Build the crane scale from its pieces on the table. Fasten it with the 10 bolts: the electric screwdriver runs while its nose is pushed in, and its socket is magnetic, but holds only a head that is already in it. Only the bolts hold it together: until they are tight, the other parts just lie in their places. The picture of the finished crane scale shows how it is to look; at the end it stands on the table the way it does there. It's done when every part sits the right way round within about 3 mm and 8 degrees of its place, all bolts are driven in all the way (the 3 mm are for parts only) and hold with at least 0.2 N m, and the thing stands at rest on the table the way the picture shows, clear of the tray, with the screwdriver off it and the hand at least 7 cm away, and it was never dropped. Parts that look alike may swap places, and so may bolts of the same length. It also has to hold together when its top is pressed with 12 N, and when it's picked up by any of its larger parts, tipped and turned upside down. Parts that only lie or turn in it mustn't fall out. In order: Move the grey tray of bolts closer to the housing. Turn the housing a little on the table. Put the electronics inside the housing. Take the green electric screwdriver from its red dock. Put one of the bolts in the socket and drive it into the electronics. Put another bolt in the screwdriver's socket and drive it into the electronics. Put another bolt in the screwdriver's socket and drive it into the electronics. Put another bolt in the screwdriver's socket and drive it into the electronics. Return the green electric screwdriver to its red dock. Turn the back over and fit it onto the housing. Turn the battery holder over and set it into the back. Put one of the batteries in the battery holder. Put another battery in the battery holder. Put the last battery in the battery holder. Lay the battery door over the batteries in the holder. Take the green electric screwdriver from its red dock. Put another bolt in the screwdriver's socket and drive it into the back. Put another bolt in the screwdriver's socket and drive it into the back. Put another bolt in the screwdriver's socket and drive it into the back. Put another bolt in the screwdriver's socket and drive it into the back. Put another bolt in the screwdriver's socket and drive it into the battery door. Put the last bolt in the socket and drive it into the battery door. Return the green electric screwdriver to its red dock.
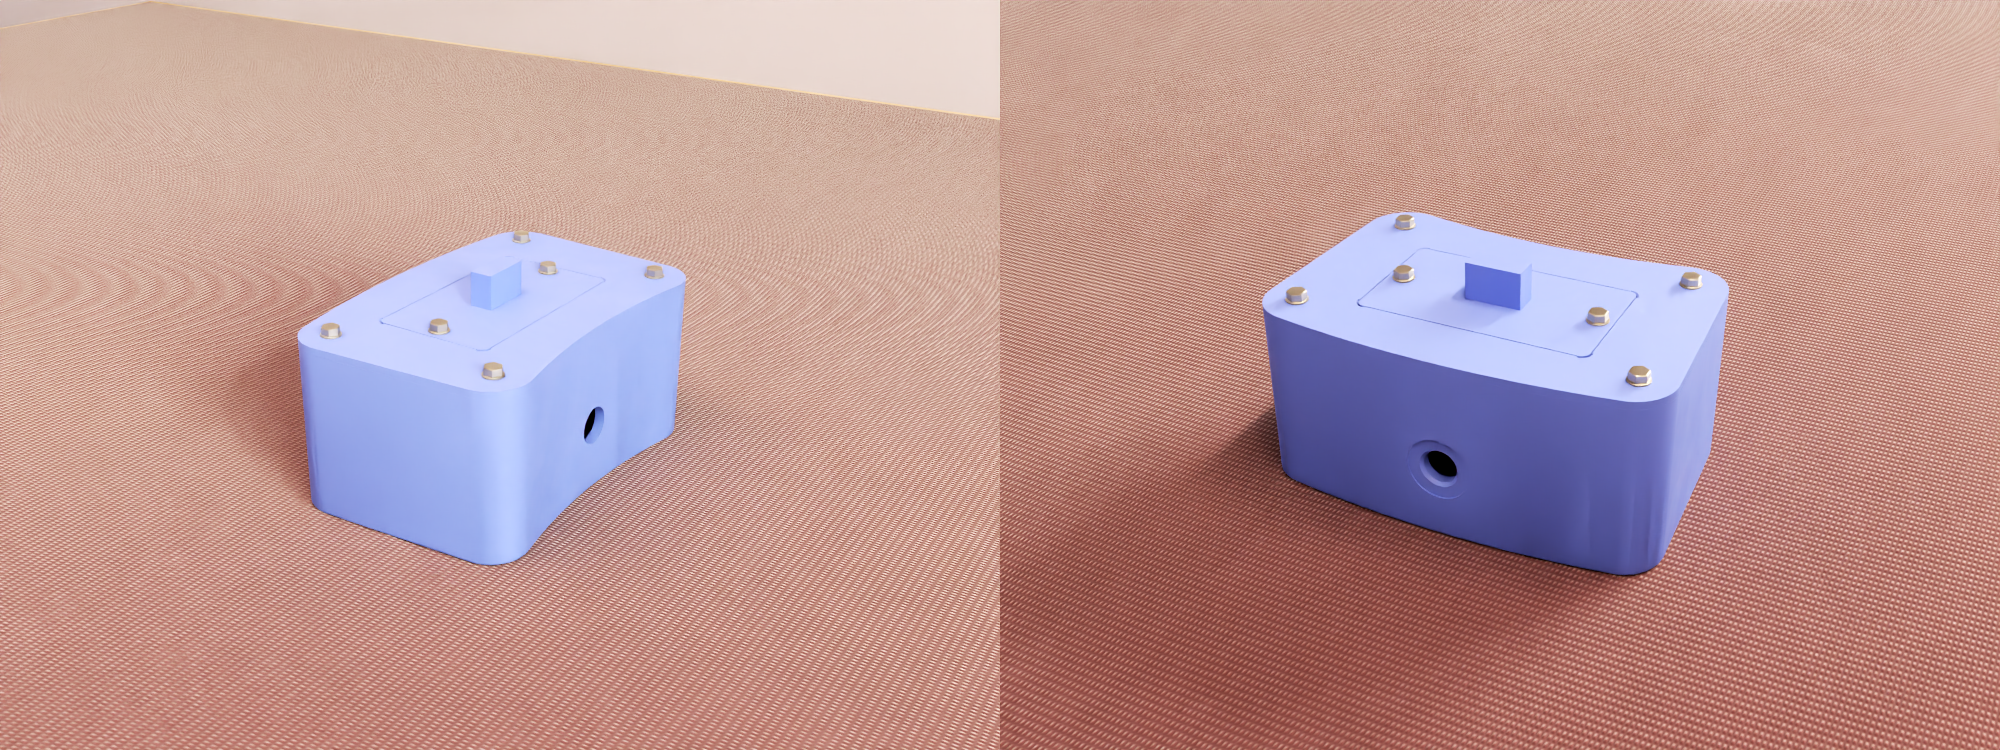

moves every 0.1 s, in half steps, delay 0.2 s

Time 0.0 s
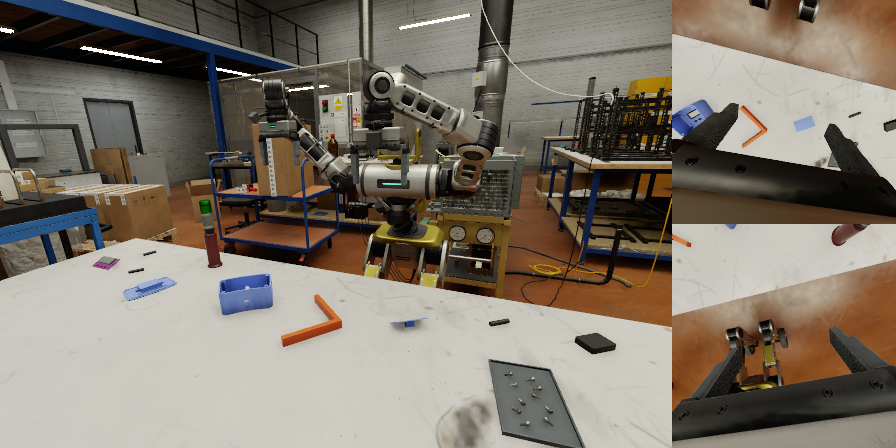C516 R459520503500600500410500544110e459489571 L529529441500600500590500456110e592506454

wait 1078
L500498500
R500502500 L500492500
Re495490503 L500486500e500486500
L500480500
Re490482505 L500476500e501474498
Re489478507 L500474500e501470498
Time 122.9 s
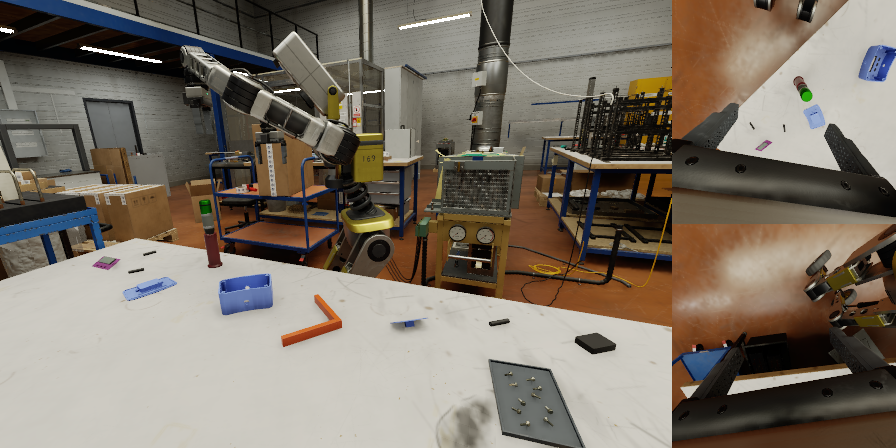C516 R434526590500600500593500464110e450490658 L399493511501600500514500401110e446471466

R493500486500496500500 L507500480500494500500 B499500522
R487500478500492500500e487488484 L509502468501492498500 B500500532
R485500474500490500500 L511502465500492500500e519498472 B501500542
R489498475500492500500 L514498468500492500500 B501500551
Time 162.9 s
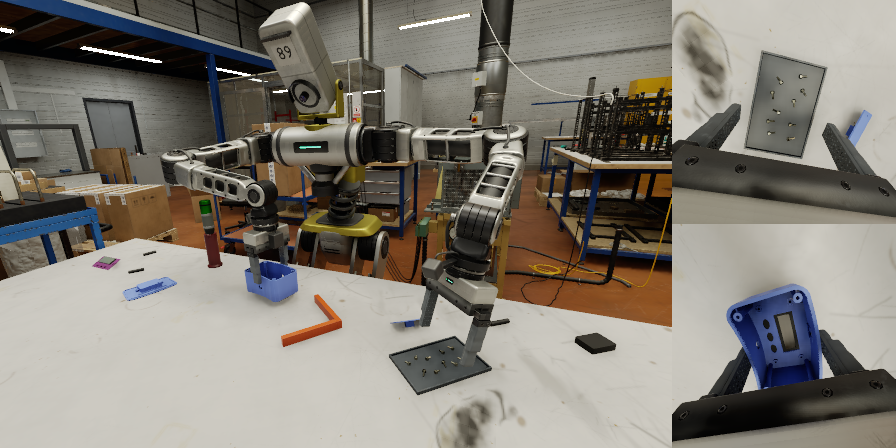C516 R458587438501600499562500579081e395516471 L547589369477597492468500595105e597509429

hold
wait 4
R500500500
R500504500
R500508500
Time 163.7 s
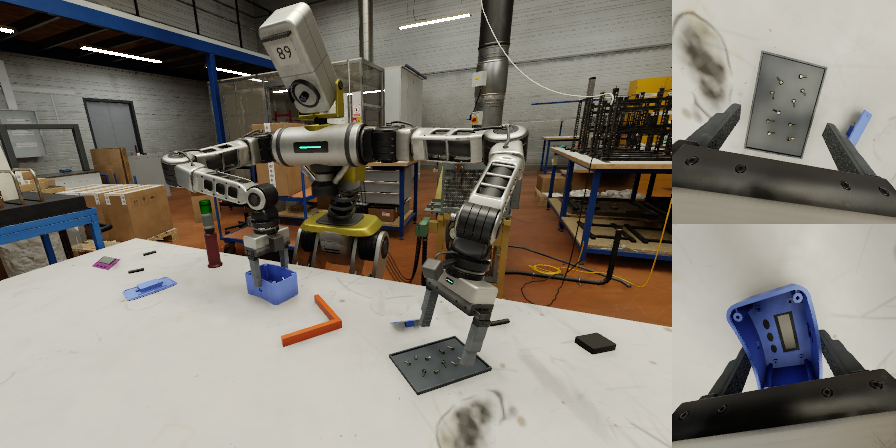C516 R458588438501600499562500579081e395517471 L547589369477597492468500595105e597509429

R500510500
R500510500
R500506500
R500500500
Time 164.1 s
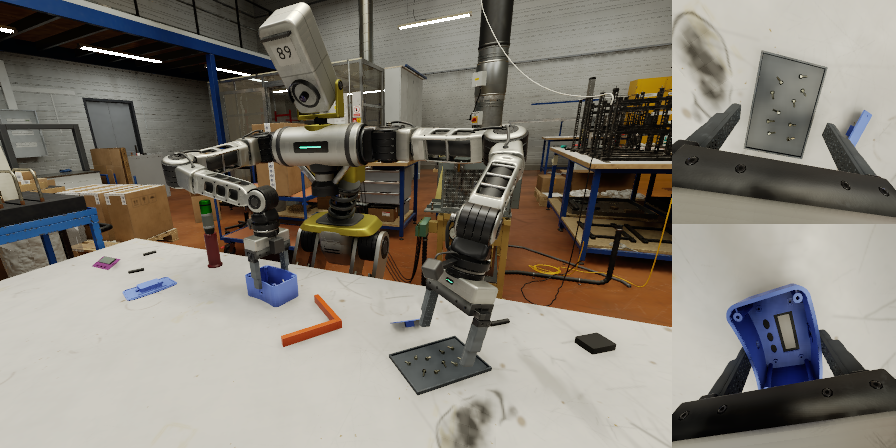C516 R458589438500600500562500579081e395518471 L547588369477597492468500595105e597509429

hold
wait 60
R500500500500500500514
R500500500500500500510
hold
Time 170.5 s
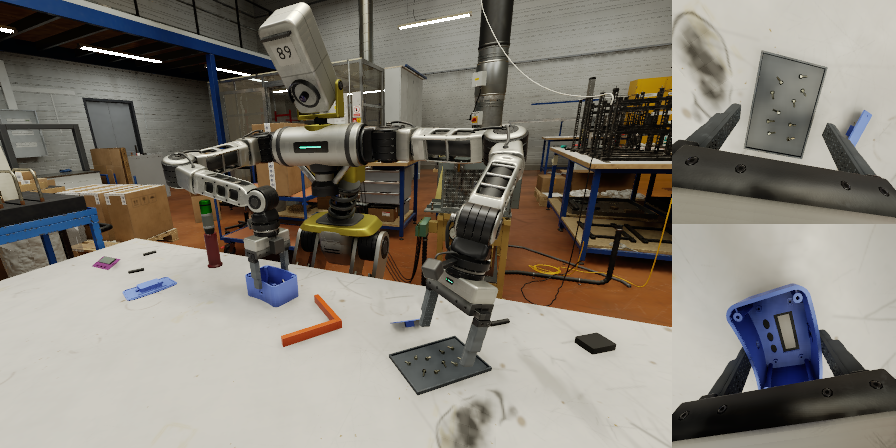C516 R458589438501600500562500579086e395518471 L547589369477597492468500595105e597509429

hold
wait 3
R500492500
R498482499
R497466500
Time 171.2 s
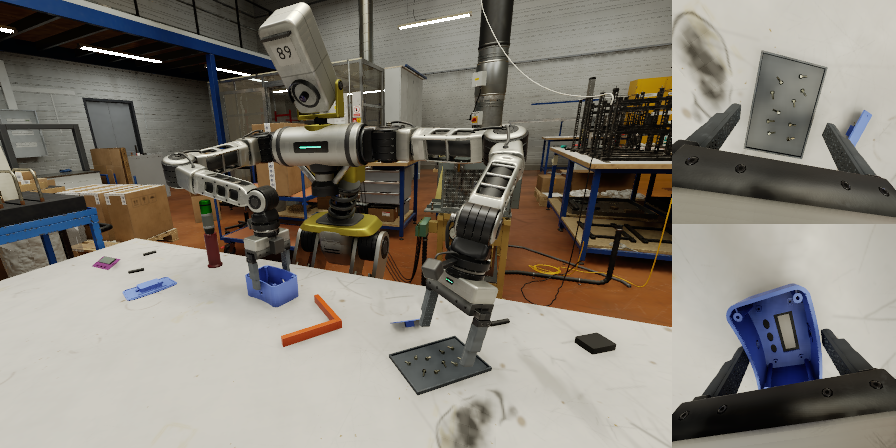C516 R458589438501600500562500579091e395517471 L547589369477597492468500595105e597509429

R492456501500500500517
R478454495500504500500
R459462489500508500500
R436476482500514500500
